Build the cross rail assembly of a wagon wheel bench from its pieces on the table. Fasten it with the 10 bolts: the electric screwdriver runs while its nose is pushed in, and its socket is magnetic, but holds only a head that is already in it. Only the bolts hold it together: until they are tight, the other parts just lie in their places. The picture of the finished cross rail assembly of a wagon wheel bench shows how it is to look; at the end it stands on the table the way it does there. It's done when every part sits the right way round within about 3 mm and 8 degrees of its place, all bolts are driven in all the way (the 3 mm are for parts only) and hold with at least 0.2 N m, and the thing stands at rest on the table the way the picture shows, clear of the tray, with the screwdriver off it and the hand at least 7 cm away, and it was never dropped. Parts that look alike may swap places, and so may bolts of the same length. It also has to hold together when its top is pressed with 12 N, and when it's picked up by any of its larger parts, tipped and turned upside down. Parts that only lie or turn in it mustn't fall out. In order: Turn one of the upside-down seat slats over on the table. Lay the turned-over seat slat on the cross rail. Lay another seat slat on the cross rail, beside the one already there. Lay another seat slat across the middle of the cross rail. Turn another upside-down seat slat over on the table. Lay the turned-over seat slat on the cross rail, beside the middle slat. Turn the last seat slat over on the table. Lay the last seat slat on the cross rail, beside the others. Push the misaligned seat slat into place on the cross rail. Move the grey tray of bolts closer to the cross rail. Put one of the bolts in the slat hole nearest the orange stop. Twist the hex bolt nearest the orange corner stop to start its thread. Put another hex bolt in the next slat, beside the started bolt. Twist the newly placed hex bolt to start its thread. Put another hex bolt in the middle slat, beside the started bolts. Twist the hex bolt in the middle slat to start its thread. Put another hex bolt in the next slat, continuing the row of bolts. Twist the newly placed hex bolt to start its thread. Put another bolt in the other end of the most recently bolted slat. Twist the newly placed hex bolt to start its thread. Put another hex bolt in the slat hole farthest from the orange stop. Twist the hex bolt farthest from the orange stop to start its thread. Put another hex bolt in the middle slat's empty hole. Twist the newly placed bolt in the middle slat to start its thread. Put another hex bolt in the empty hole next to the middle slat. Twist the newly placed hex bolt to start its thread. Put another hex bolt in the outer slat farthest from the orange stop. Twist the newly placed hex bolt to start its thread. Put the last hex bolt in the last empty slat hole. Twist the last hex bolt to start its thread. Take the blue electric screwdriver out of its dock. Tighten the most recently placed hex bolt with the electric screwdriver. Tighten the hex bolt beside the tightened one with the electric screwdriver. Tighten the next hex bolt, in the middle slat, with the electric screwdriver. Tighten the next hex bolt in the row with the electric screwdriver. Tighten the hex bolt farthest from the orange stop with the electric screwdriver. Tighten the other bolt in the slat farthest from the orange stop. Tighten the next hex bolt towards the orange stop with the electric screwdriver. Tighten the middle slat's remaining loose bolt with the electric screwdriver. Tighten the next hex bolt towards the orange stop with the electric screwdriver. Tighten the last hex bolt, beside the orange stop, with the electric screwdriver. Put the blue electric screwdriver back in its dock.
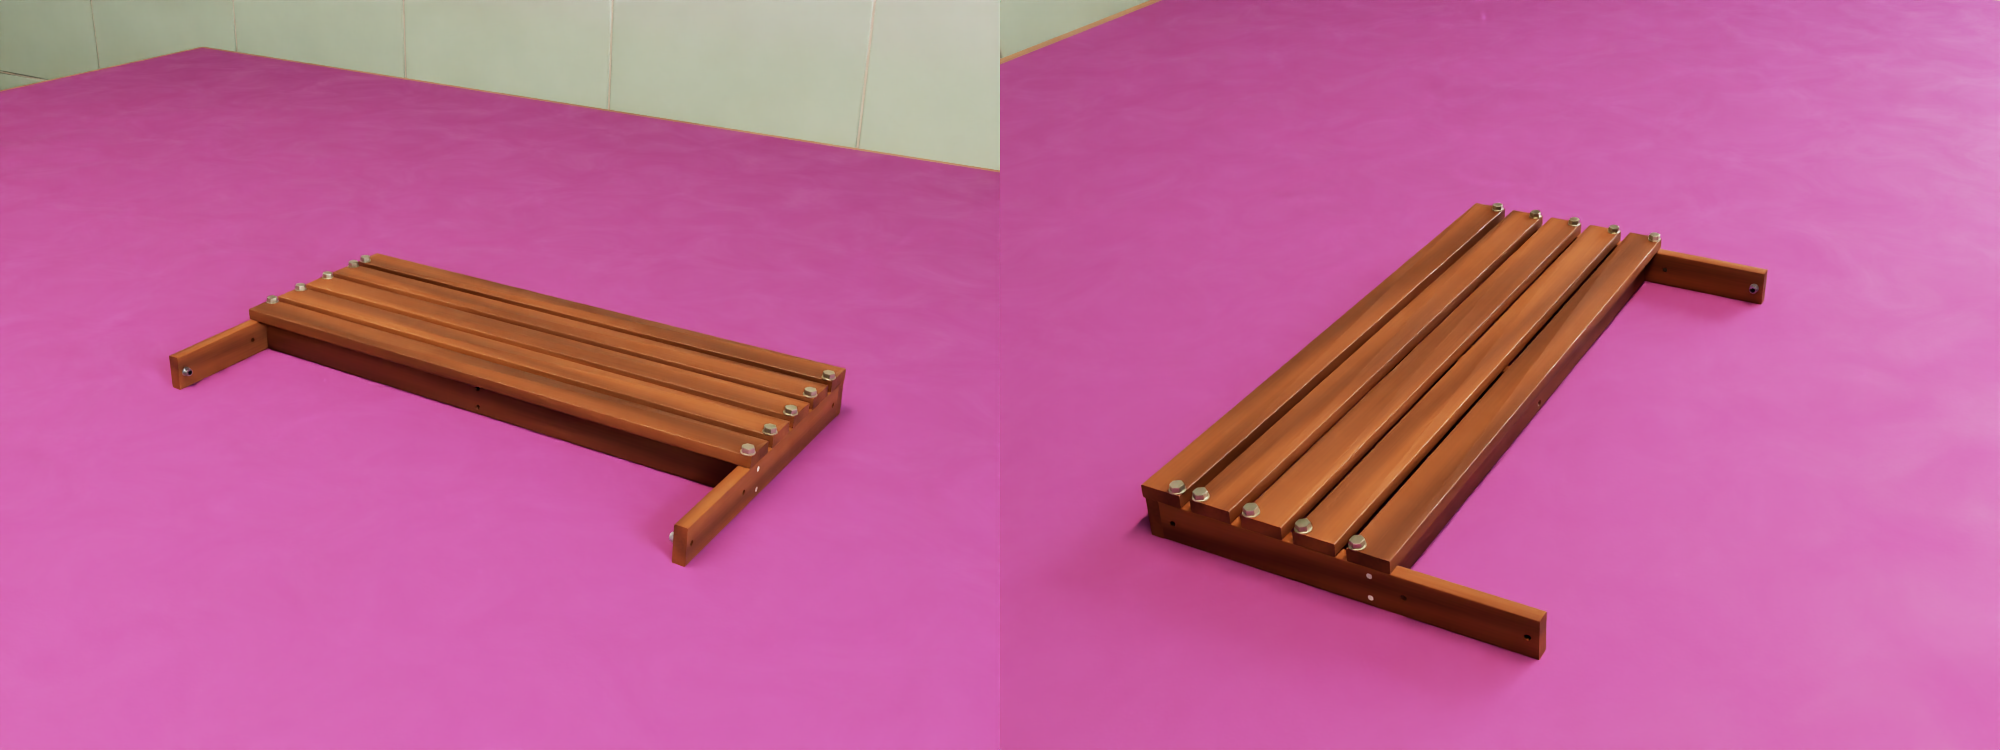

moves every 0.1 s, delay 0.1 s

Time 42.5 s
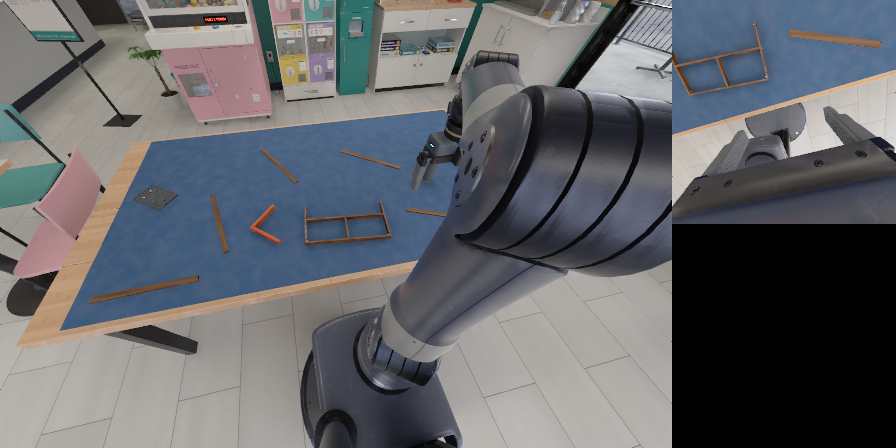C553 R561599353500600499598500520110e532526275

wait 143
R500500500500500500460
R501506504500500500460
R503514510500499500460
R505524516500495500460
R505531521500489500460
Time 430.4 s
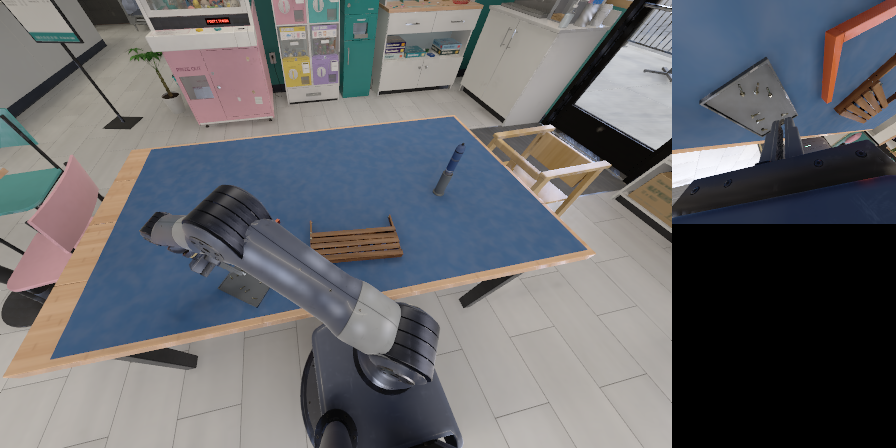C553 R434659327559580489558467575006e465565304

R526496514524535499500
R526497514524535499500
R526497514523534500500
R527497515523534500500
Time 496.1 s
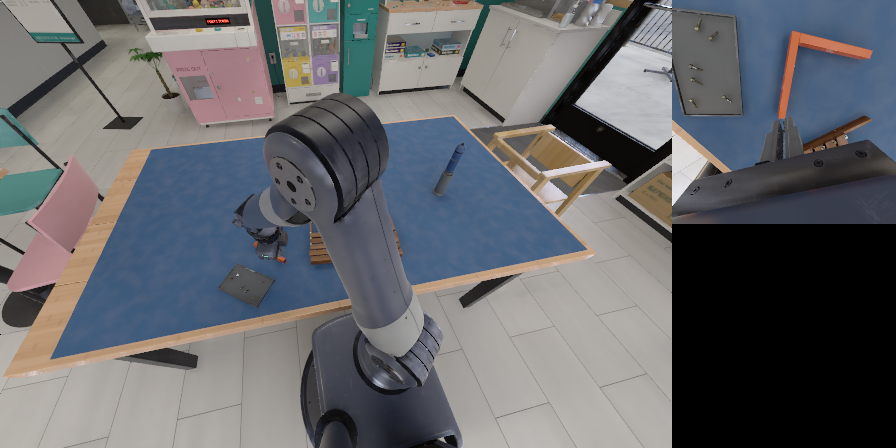C553 R460656339510599512499488599006e499536297

R529496508494490475500
R528499508494492477500
R528503509494495479500
R522508508496497485500
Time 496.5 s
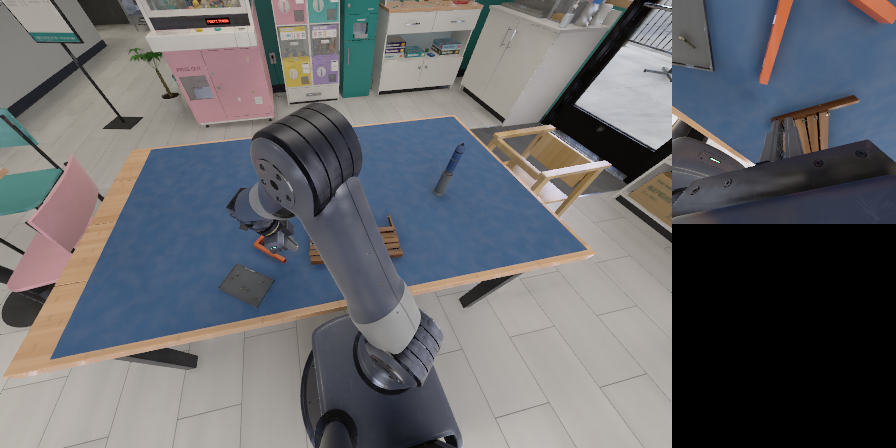C553 R472655343542591506486500599006e493541303

R513514505498499492500
R505514501
hold
R501501499
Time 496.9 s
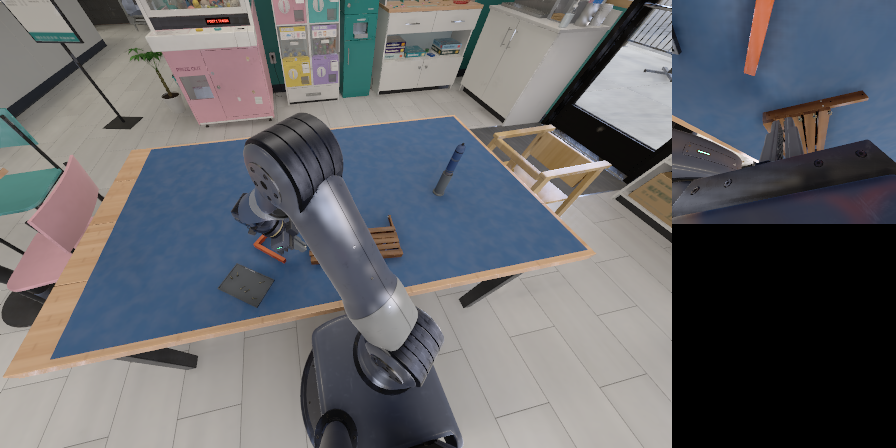C553 R475661347548587504485503599006e490546308

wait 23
R502500500
R504501500
R505501500
R506501500
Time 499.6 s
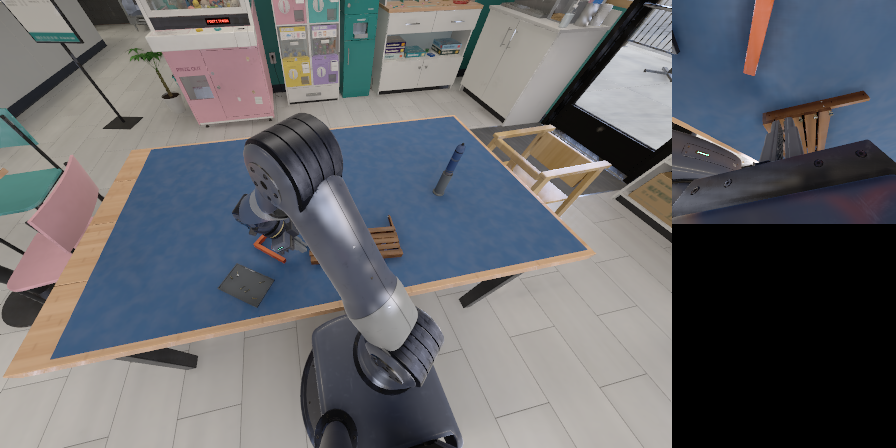C553 R476661345548587504485503599006e490545306

R506502501
R506502501
R506502500
R505502500
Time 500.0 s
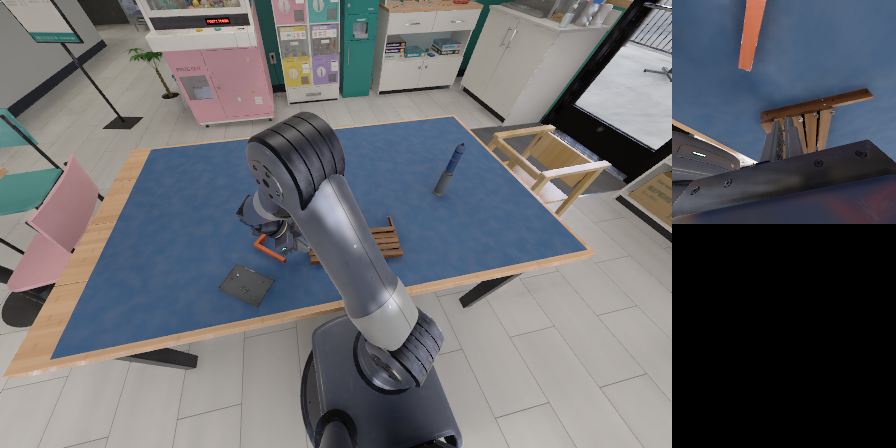C553 R478662345548587505485503599006e490545307

R503503500
R501503500
R500502500
R500502500
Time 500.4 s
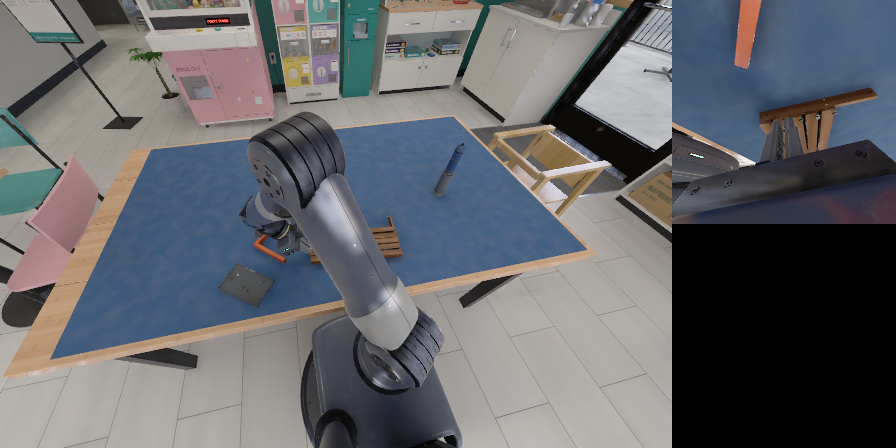C553 R479663345548587504485503599006e490545308

hold
R501501499500500499500
R501500499500500497500
R501500500501500494500
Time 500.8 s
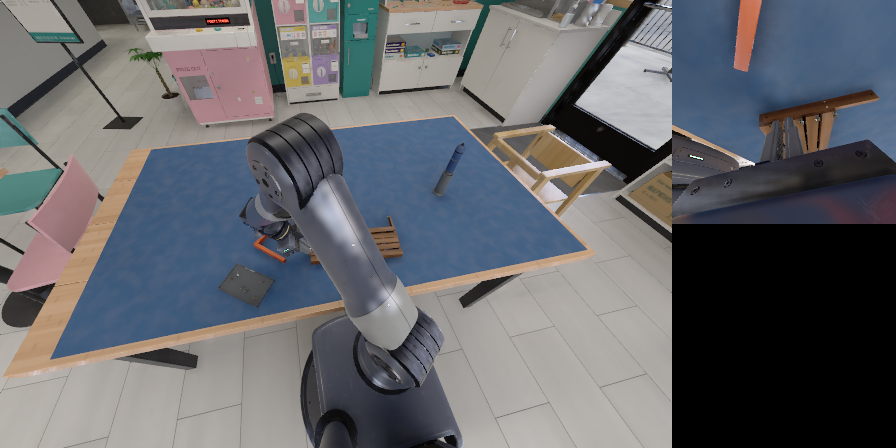C553 R479664345549587504485504599006e489546308

R500500500501500493500
R500500500501500492500
R501500499501500492500
R501501499501500492500
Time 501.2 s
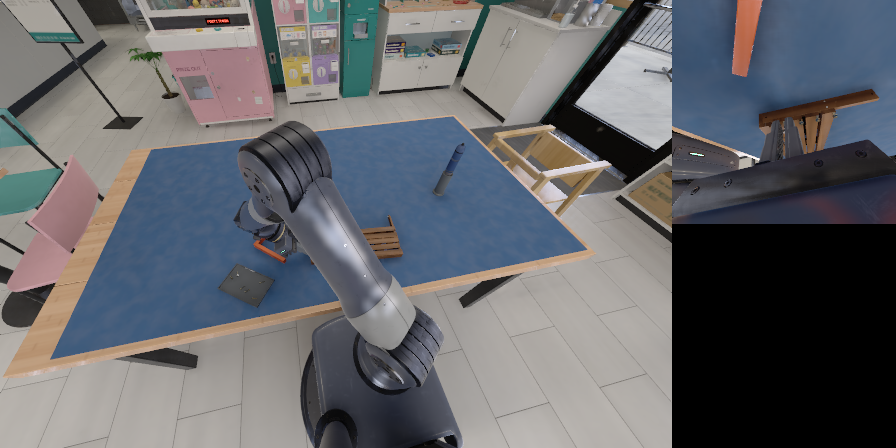C553 R478664345559581506485504599006e484550309

R501501500500500494500
R501501499500500496500
R502500499
R503500499
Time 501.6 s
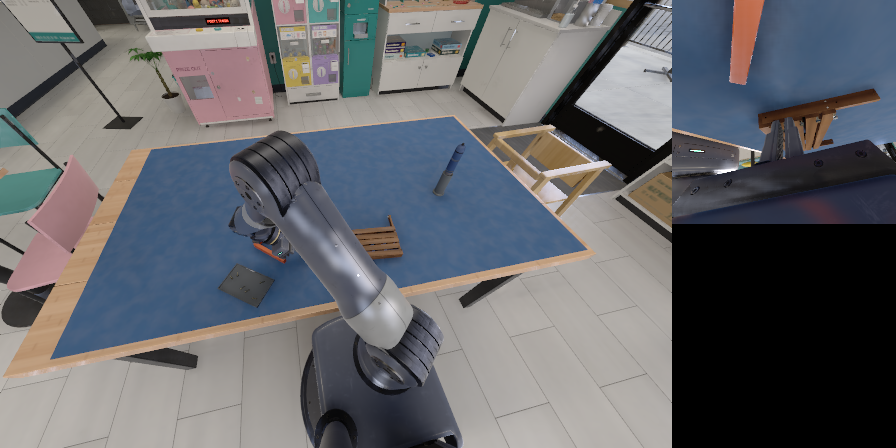C553 R479665347565576506486504599006e481554312

R503500499
R503501499
R503501499
R502501499
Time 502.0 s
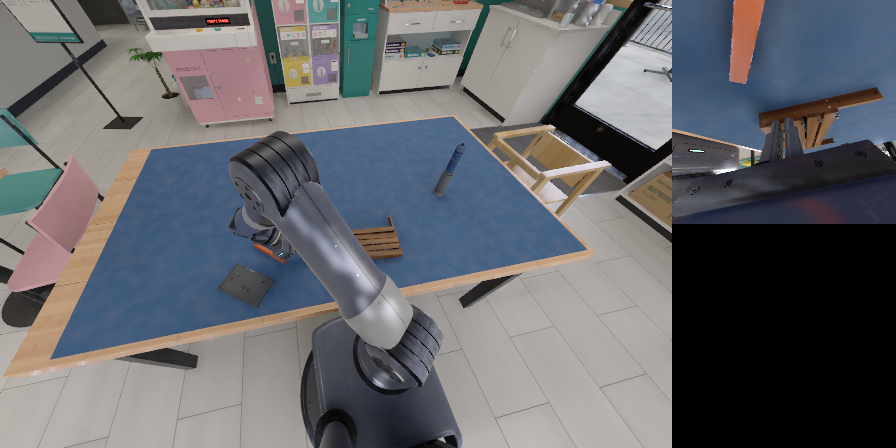C553 R480666347565576506486504599006e481554312

R501501500
R500501500
R501501500
R501501500
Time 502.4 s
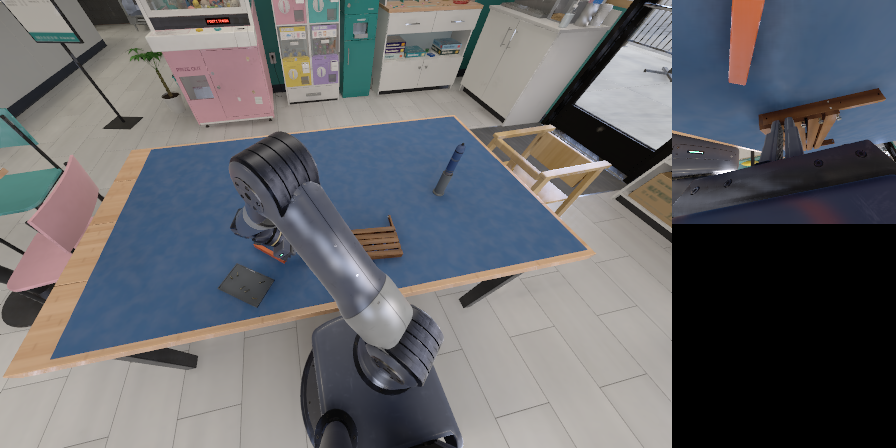C553 R480667347565576506486504599006e481554312

R501501499
hold
hold
hold
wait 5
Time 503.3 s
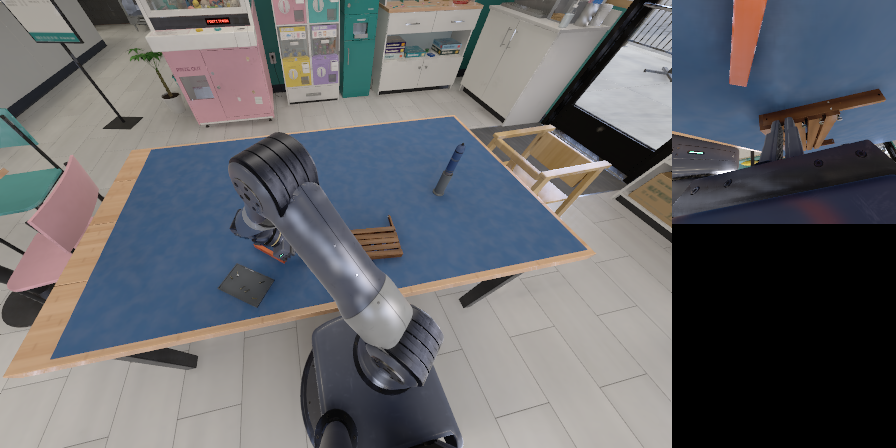C553 R479666345565575506485504599006e481553310

hold
hold
R501501500500500501505
hold
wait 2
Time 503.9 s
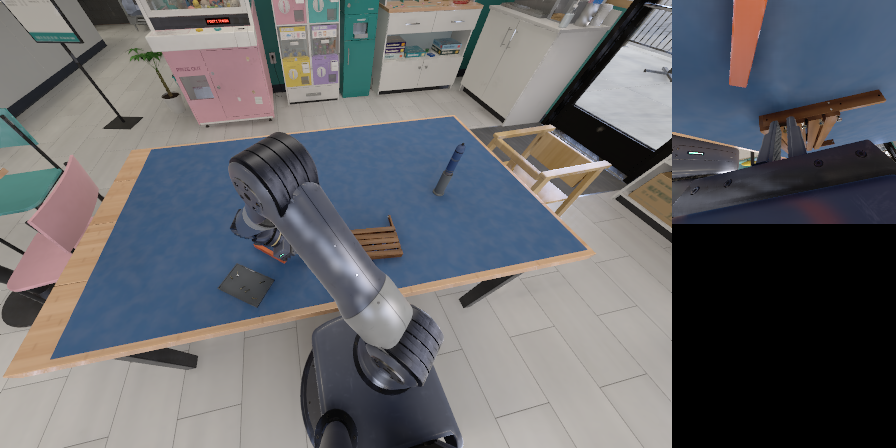C553 R480667347565576506485504599011e481554312

R502498500500500501500
R502495500500500503500
R502493500499500508500
R502495500498500514500
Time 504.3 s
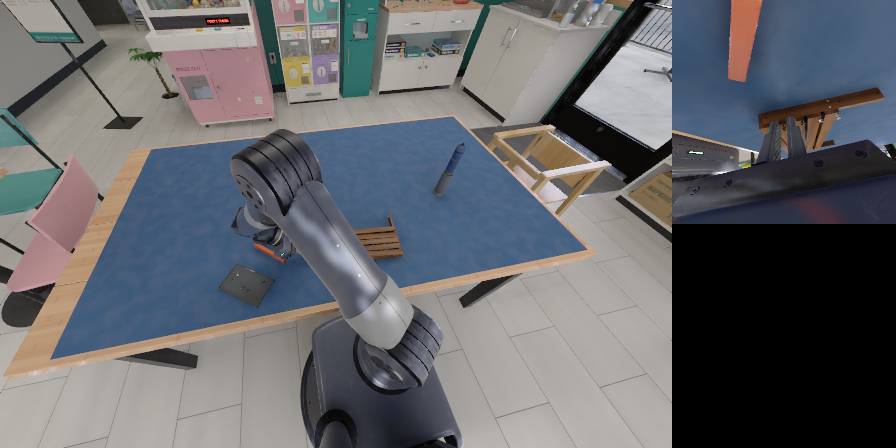C553 R480665347561579506485504599011e484551311

R502497500498500519500
R502497500498500522500
R502496500498500524500
R502496500498500524500
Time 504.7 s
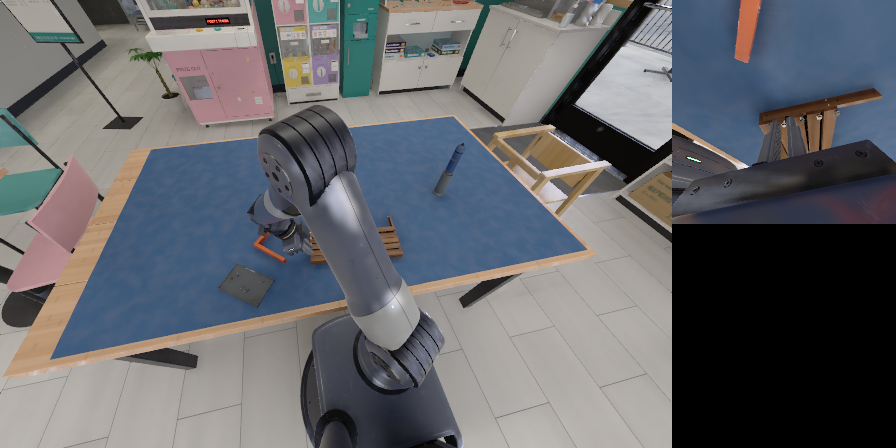C553 R480664345533594503484503599011e497541306

R502496501498500523500
R502496501498500521500
R502496500499496516500
R501497500499486508500
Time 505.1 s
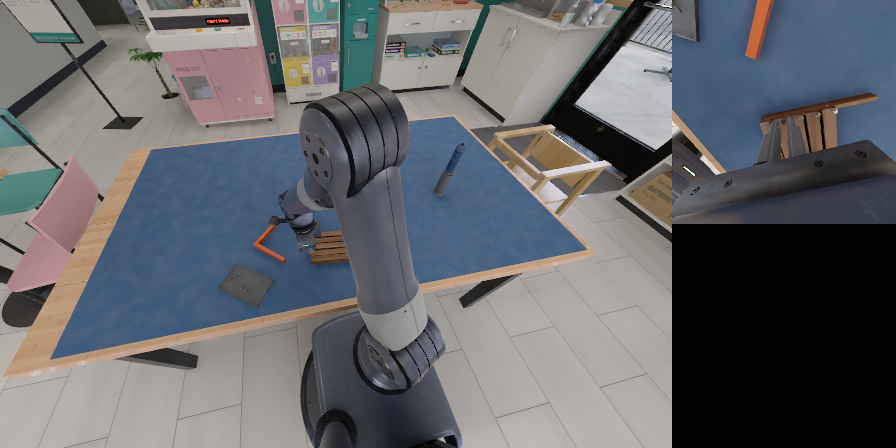C553 R481662345503600500481500598011e508535304

R500499500499474503500
R501500500500464501500
R501501499501458500500
R501501499501455500500
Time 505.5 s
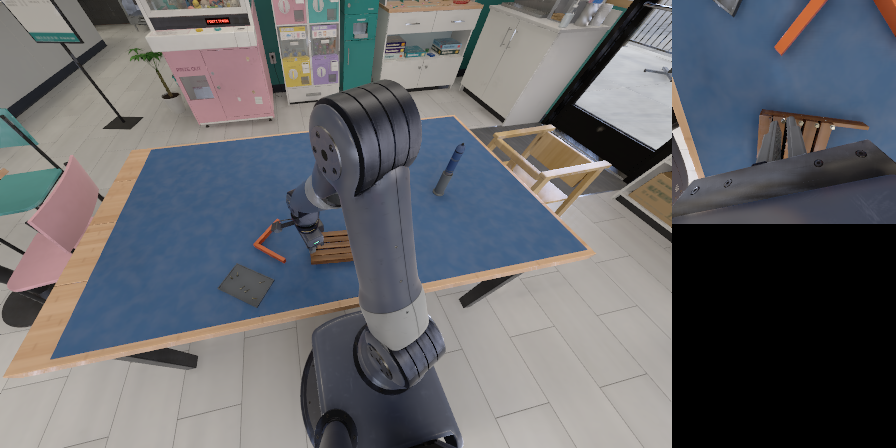C553 R481662345500600500436500577011e509535304

R501501500500454499500
R501501500500454499500
R500501499500455500500
R501501499500454500500
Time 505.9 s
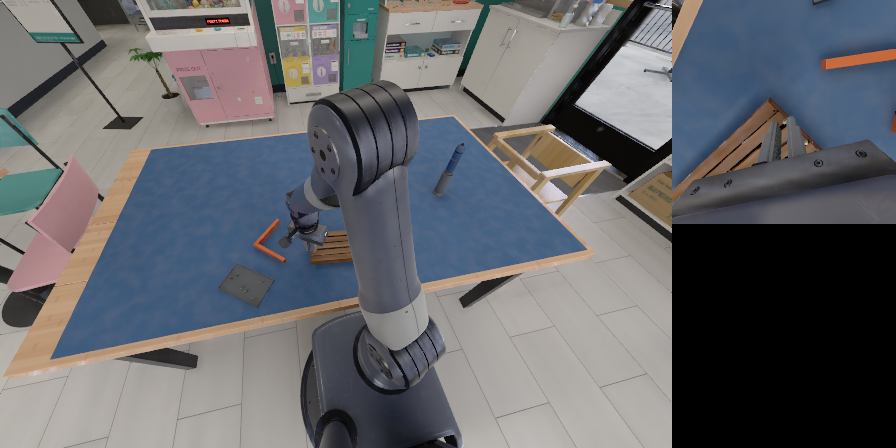C553 R481663345501600499402501518011e509535305

R501500500500458500500
R501500500500466500500
R501500499500477501500
R501499499500488501500
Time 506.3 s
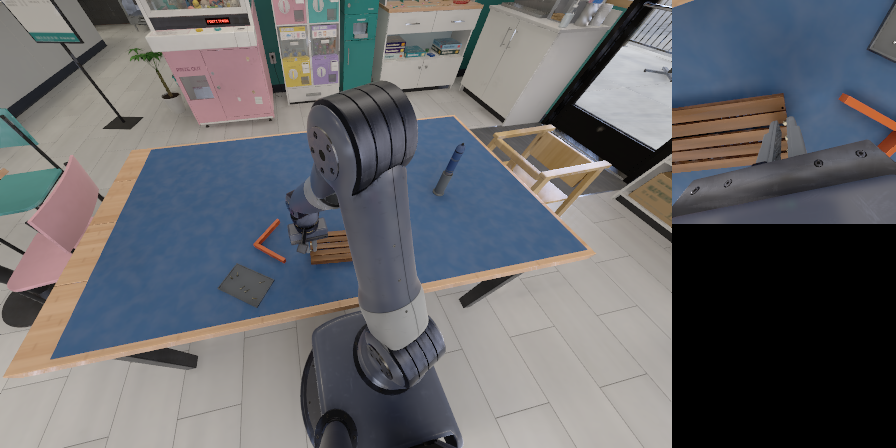C553 R481663345500600499406500467011e509535305

R501499500
hold
hold
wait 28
R499501499501500500500
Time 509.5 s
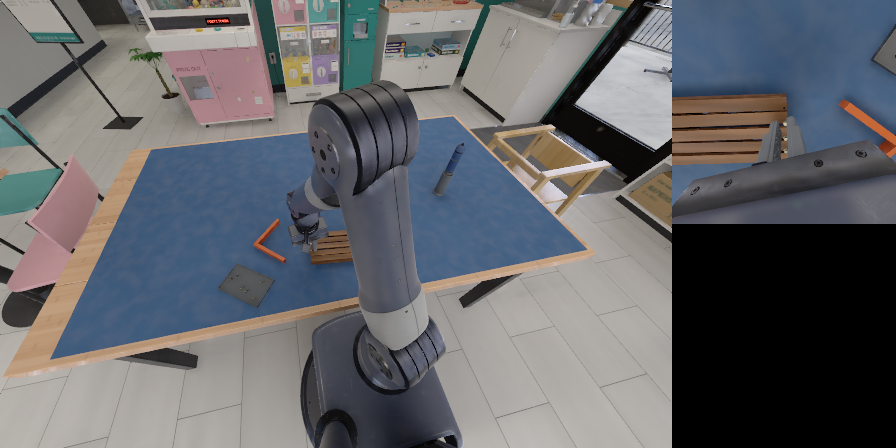C553 R481663345500600499407500464011e509535305

R498503499502500499500
R499503499503500499500
R500503499
hold
